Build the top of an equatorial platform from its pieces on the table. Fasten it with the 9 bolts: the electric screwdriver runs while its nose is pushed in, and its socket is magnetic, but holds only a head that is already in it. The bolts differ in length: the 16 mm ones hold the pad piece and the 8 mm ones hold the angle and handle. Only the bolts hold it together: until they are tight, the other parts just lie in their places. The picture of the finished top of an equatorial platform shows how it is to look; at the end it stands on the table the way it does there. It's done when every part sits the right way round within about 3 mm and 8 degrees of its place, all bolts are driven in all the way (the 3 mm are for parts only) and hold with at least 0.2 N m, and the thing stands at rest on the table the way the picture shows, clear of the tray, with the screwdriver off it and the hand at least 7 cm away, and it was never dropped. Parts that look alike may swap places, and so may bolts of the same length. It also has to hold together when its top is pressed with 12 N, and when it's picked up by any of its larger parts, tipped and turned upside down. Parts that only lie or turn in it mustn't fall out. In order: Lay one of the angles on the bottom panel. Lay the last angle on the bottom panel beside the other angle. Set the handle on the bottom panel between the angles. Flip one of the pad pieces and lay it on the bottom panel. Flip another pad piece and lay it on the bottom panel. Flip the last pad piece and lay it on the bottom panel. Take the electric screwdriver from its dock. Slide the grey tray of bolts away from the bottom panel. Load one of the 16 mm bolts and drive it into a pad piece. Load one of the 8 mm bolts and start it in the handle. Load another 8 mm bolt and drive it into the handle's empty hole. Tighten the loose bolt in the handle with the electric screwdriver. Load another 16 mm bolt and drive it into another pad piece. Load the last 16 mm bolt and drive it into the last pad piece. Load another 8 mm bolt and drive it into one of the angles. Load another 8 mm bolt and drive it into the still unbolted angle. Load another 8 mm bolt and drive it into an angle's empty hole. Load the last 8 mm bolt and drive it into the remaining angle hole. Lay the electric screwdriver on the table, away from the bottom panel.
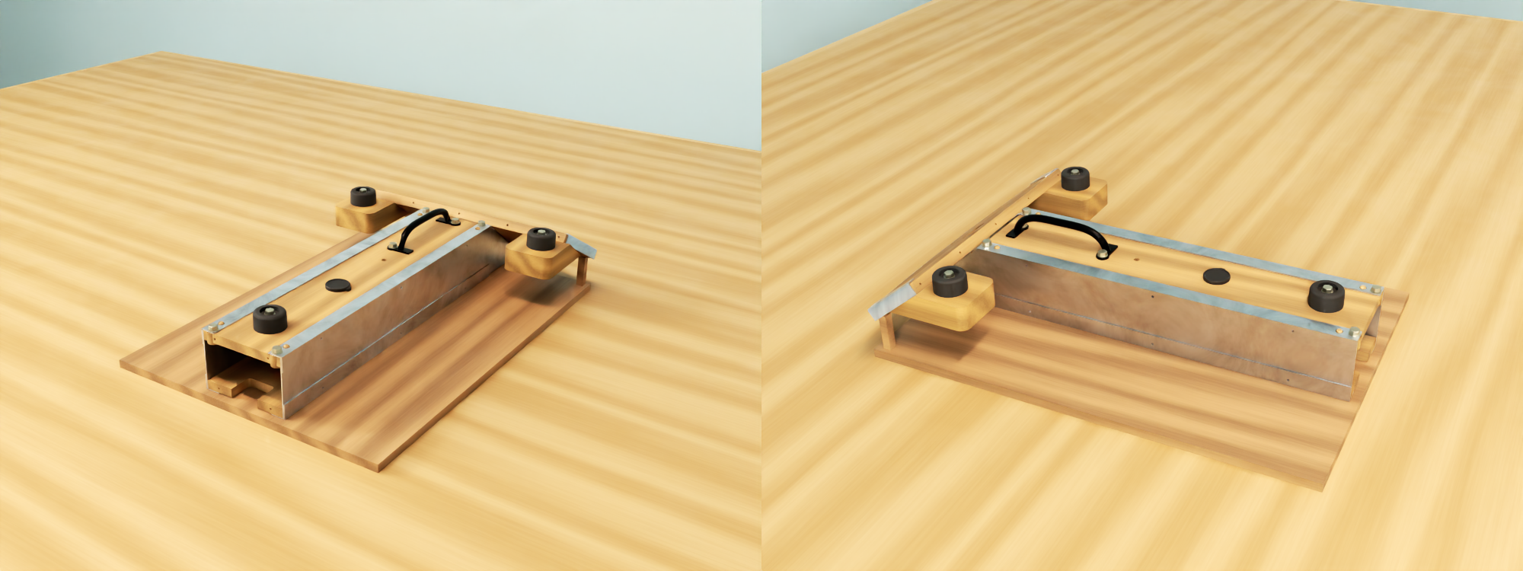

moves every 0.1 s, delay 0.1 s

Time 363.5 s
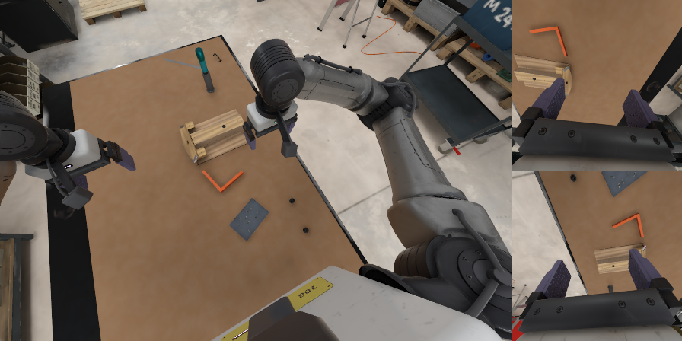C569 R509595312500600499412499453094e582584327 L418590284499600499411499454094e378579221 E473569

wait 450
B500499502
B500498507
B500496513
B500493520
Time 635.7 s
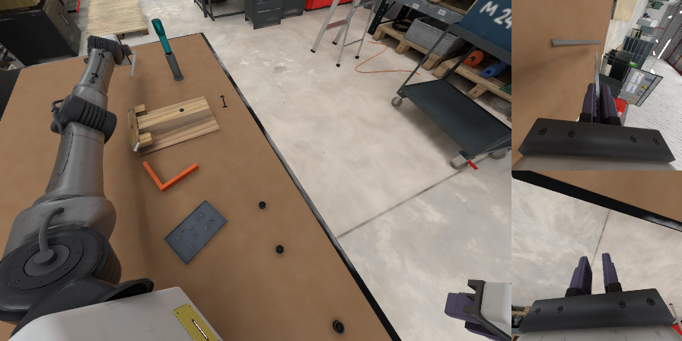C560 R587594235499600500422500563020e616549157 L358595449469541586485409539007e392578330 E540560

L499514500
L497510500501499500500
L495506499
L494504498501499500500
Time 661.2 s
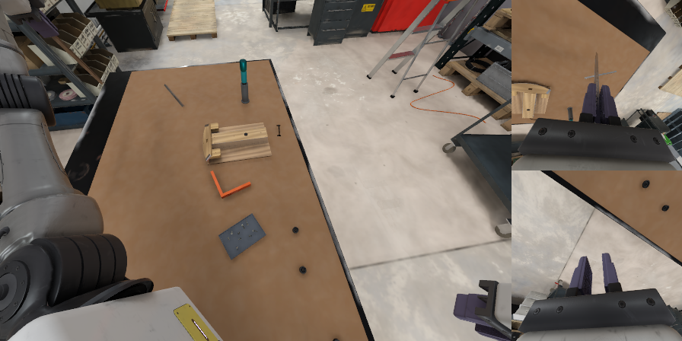C560 R586589235499600500422500563020e614544157 L346558400487594530459467585007e377555321 E540560

L511524516505503501500
L514529519507503502500
L516531519508503502500
L516532520508504501500
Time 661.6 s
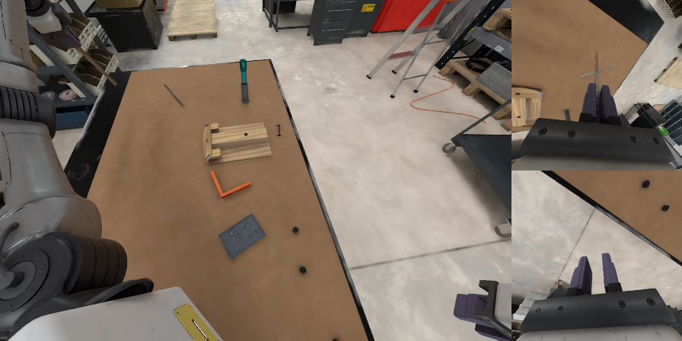C560 R586589235499600500422500563020e614544157 L351569407485591539463458583007e373561319 E540560

L515533521508504502500
L515534523508504502500
L516535523508504502500
L518536523508503503500
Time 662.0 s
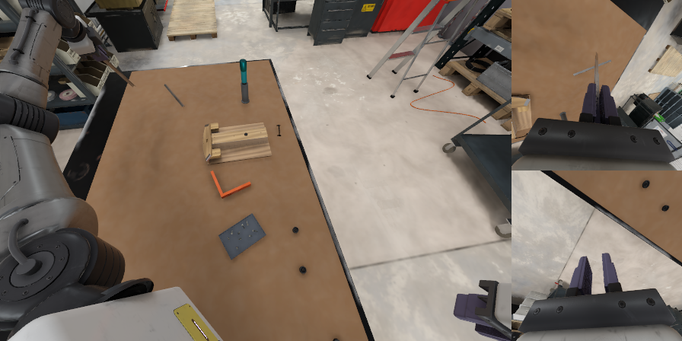C560 R586589235499600500422500563020e614544157 L358584417485585550469448580007e370565316 E540560

L519535522508503503500
L519534521508504503500
L518534521508504503500
L519535522508503503500
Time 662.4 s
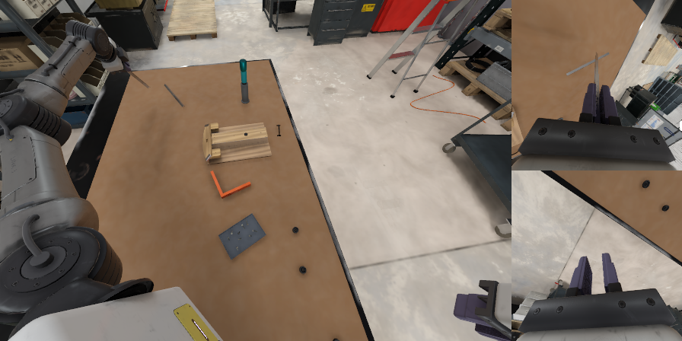C560 R586589235499600500422500563020e614544157 L365599426484578560476438574007e372569318 E540560

L517531520507503502500
L513523516506502502500
L509516511504501502500
L506510507503501502500
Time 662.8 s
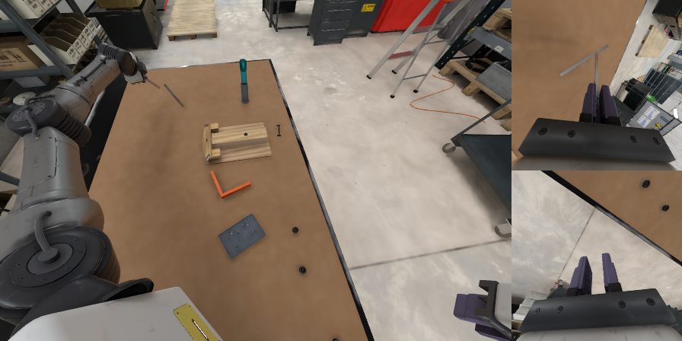C560 R586589235499600500422500563020e614544157 L372612434484572568481430569007e377574322 E540560

L503506504
hold
hold
hold
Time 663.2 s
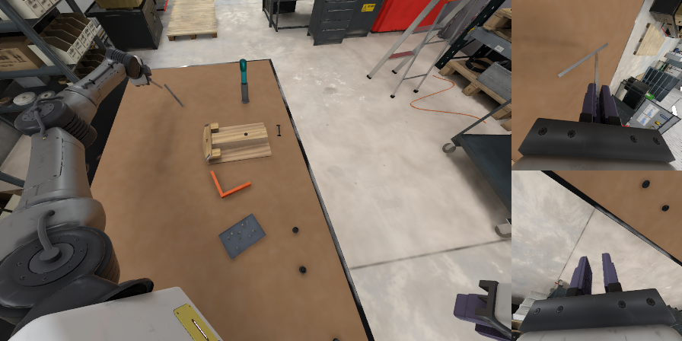C560 R586589235499600500422500563020e614544157 L373614436483570569482429568007e379576323 E540560

hold
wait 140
L501503502501500500500
L503508506504500501500
L506516511507500502500
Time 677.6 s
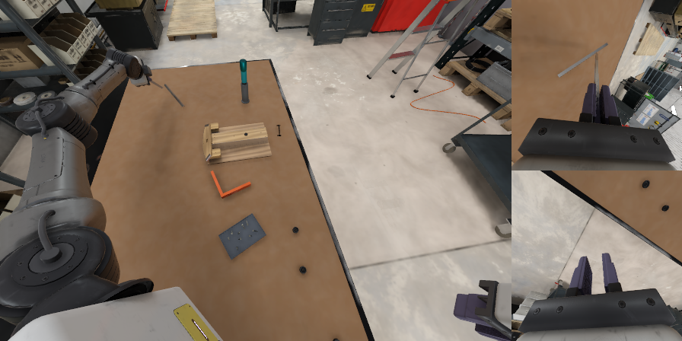C560 R586589235499600500422500563020e614544157 L373615436483569570482428567007e379576323 E540560

L508525516510500503500e515512508
L510530518513500503500
L512528518514499503500
L510526514511499503500
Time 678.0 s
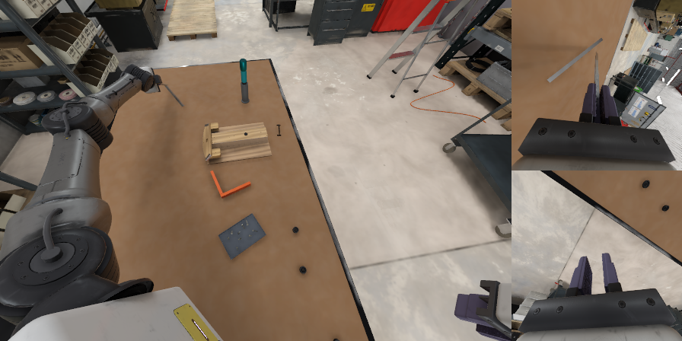C560 R589588235499600500423500564020e615543157 L382624446481556581486417554007e389580329 E540560

L506522509507500502500
L502518504
L500514501
L498510500
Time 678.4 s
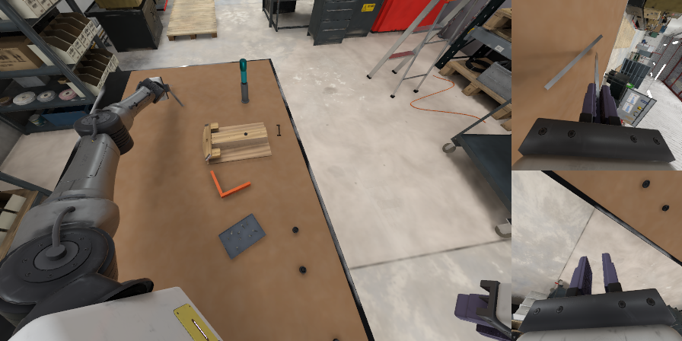C560 R586589235499600500422500563020e614544157 L379635447479548585487412546007e394589330 E540560

L497506500499499500500
L496502500498499500500
L494498500497499499500
L492495499497499499500
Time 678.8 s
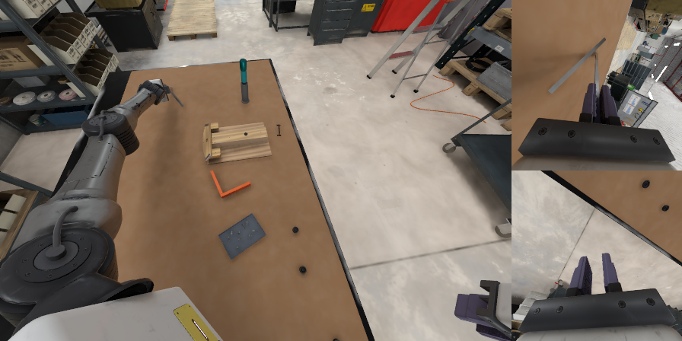C560 R586589235499600500422500563020e614544157 L378637447478550584486413548007e397590331 E540560

L491494498497499499500
L490494496496498499500
L490493495495498499500
L490493496495499499500
